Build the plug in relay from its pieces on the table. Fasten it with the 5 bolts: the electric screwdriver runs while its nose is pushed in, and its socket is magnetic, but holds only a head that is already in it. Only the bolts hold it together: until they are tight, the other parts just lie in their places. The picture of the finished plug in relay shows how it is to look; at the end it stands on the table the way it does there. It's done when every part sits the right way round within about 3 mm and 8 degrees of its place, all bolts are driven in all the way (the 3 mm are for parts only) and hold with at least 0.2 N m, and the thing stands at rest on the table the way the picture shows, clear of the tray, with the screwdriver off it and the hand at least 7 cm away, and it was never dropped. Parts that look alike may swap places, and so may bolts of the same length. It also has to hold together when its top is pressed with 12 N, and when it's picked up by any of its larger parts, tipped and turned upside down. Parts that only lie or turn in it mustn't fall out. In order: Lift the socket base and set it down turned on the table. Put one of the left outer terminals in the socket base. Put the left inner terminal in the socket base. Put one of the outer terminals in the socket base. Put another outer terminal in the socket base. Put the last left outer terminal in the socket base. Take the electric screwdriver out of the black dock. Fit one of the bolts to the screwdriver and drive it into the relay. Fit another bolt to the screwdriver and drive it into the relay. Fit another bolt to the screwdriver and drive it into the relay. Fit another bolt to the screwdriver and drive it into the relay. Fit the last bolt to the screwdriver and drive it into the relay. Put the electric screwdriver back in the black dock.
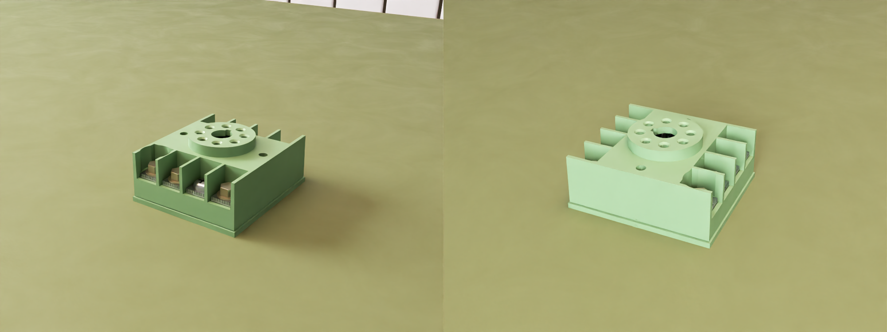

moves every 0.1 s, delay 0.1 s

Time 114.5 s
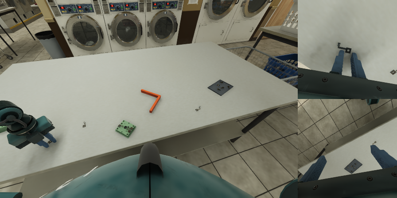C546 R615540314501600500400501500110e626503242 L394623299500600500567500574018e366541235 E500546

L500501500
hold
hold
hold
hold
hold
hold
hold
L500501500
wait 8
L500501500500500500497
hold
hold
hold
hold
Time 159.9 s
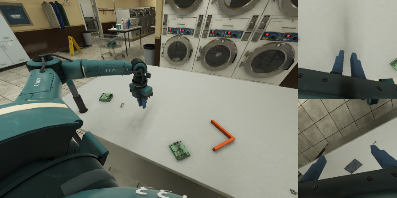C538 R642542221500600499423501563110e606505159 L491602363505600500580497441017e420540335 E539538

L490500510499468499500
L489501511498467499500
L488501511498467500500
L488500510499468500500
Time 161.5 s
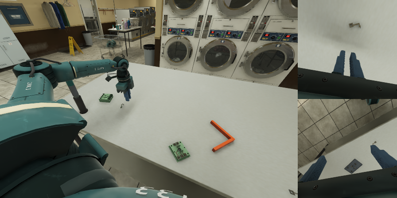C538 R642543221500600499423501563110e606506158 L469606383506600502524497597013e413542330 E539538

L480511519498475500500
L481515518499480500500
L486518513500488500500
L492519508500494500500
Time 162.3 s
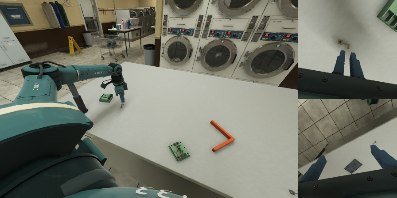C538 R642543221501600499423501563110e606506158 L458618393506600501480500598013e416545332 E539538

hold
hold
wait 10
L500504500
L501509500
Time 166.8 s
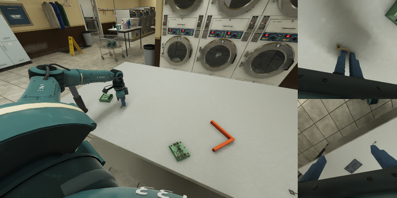C538 R642543221500600499423501563110e606506158 L459626393507600502480500598010e417547333 E539538

L500501500500500500497
hold
hold
L500501500500500500508
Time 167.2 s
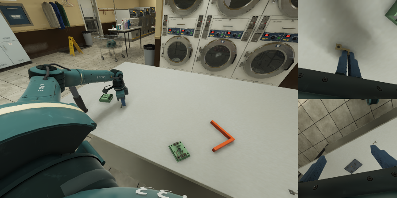C538 R642543221500600499423501563110e606506158 L459626393507600502480500598005e417547333 E539538

hold
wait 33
R500501500
R501502499502502501500
R503504497504504502500
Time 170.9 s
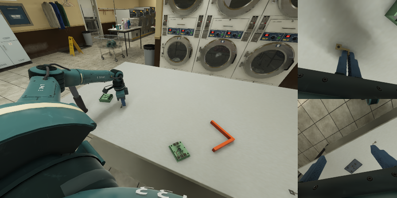C538 R642543221500600499423501563110e606506158 L459626393507600502480500598006e417547333 E539538

R504507496505506502500e499509491
R504510495506508503500
R505512496508509504500e500516487
R506515497510510505500e500519487
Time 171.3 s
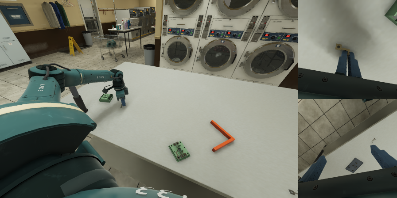C538 R644546220497600507429493570110e606510155 L459626393507600502480500598006e417547333 E539538

R505518500511511507500e501523487
R504521504512512508500e503528488
R503523509513512509500e504531490
R501525515513511511500
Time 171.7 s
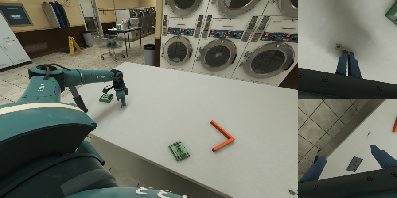C538 R646554220490596525443474578110e607521149 L459626393507600502480500598006e417547333 E539538

R498525522513510512500e507536499
R496524530513509513500e509537504
R492521539513507514500
R488518546512506514500e512534516
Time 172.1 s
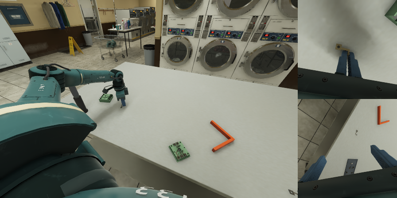C538 R645565229478586546463449578110e610537149 L459626393507600502480500598006e417547333 E539538

R484514553512504514500e513529521 Le500500500
R479509557510502514500e514524527
R473504561508501515500e516522533
R467500561505500516500e516516536
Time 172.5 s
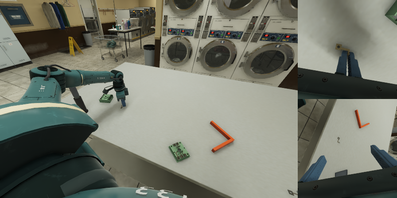C538 R638572252464571561481430569110e616552158 L459627393507600502480500598006e417547333 E539538

R462498556501499517500e514510538 Le501500501
R458497549496499520500e512503538
R457500539490500522500e510498535
R458503528484501523500e508496531
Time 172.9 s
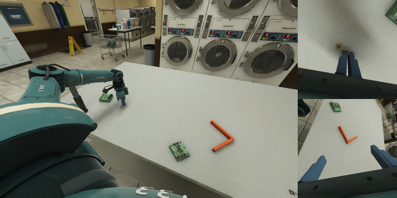C538 R622571276446558562500427568110e622556175 L459626393507600502480500598006e417547333 E539538

R461503520480502523500e506494527
R466504512478502522500e504493524
R471505507477502521500e503493520
R475505504477503518500e502492517
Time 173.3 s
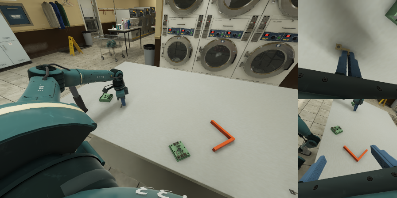C538 R604572286428551547523454586110e625553188 L459626393507600502480500598006e417547333 E539538

R479504502478503515500e501493515
R483503501481502513500
R488503500484502510500e501495510
R491502500487502507500
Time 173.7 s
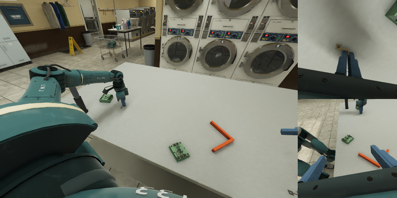C538 R595575287419547535533487593110e625552195 L459627393507600502480500598006e418547333 E539538

R493500501490501505500
R496501500494501503500e500496504
hold
R500500500500500500500
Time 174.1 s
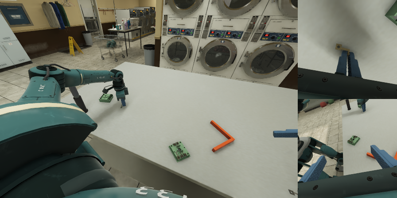C538 R592575287415544529536509593110e626549197 L459627393507600502480500598006e417547333 E539538

hold
hold
hold
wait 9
R499501501500500500497 L500500500
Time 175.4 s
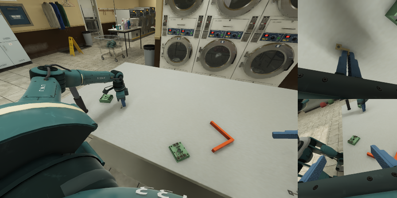C538 R592576287415544529536509593110e626550198 L459627393507600502480500598006e418547333 E539538

R497503506500500500507 L500493500
R494506512500500500483 L501484499
R494507514 L508476496500500499500
R495507514500500500468 L516473491499500498500
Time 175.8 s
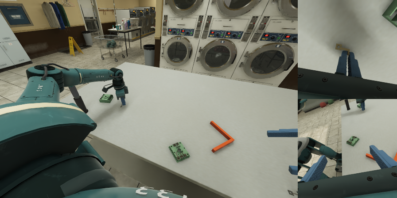C538 R590577290415544529536509593106e626550200 L459624393507600502480500598006e417546333 E539538

R495507514 L527475484498501496500
R495507515500500500469 L536479478497503493500
R495507515 L539484475496504491500
R495507515500500500470e496510514 L539487475496504488500
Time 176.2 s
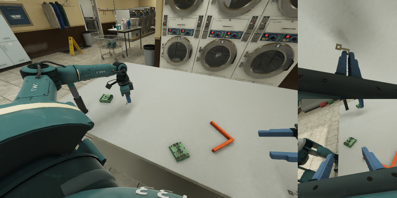C538 R588580296415543528536509593070e625552206 L470614387513599499482503598006e415545332 E539538

R495508514 L539489475496505486500
R495508513500500500471 L539490475495505485500
R495507513 L538492476495506484500
R493507515500501500485 L537492476495506483500
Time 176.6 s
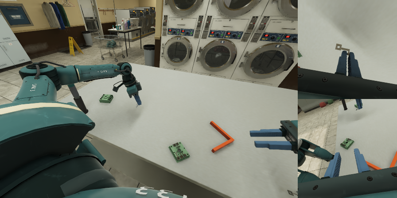C538 R586584302414543528535509593034e623556212 L488609376532595492490512599006e415545331 E539538

R488511519 L537493475496505482500
R482515521 L538493475496505482500
R478515518 L538492476496506481500
R478513512 L538491477497506481500
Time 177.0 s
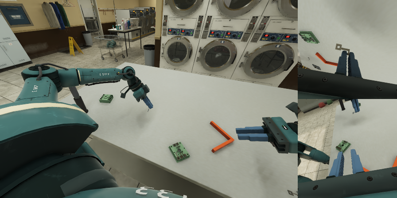C538 R579589311414543528536510593019e620559220 L506605363556580481505520598006e415546332 E539538

R482509508 L537491477497505481500
R489506505 L536492478497504481500e507505504
R495504502 L536492479497504481500
L536492478498504481500
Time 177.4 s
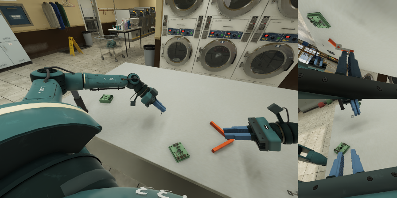C538 R572594314415543529536510593019e618562224 L523602353575560473518520596006e418549333 E539538

L536491478498503481500
L537490477498503482500
R500499500 L536491476498503483500
L536492476498502483500
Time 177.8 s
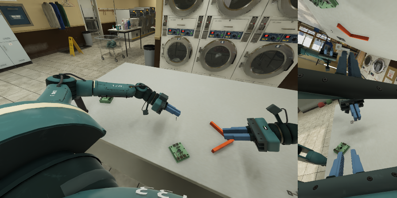C538 R572594314415543529536510593019e618562224 L539598343587536467529517594006e424556336 E539538

L537492475499501484500
L537492476499501486500e523523504
L537492474499501489500
L535492474500501491500
